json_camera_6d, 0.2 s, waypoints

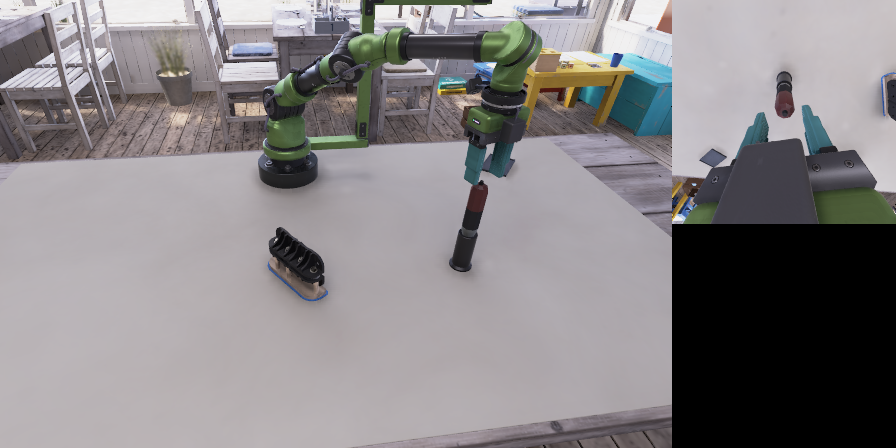R 273 -95 764, 0 80 60, -89 26 -36, 50. Camera 604, 1 -80 -60
{"arm": {"position": [0.273, -0.095, 0.764], "rotation": [0.446, 0.534, -0.718, -0.895, 0.263, -0.361], "gripper": 0.050}}

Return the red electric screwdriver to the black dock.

{"done": true}
